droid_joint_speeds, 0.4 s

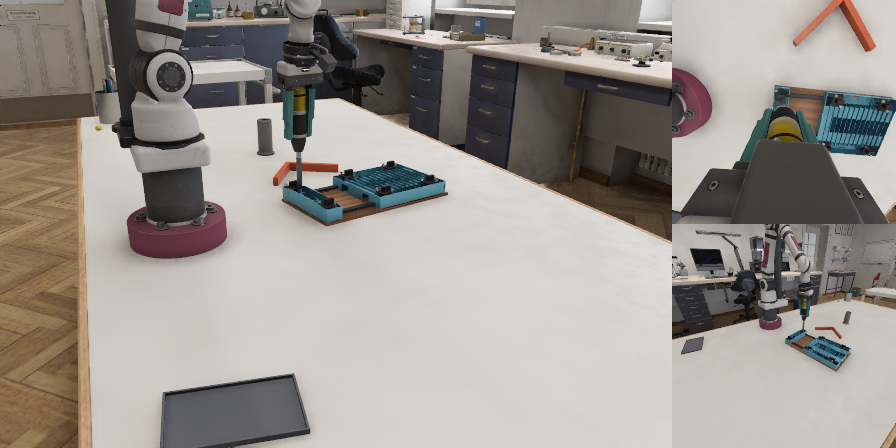R joints -14 7 131 -3 48 -108, 262 94 912, -2 11 -99, 98 22 0, 34. Camera -106 -1009 1186, 35 86 -38, 93 -38 0

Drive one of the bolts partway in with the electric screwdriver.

[0.00, 0.00, 0.00, 0.00, 0.00, 0.00, 0.99]
